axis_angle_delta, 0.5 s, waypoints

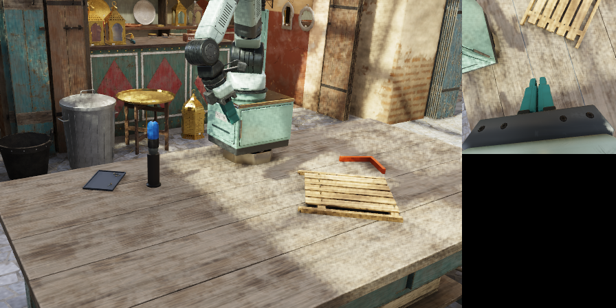R 260 -262 253, 5 47 -88, 99 -11 0, 6. Camera 1391 -1048 645, -77 54 -35, 56 83 4

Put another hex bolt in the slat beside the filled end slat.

position: 7.4 8.8 -0.1; rotation: -0.28 -0.04 0.96 31.1; gripper: 0.0
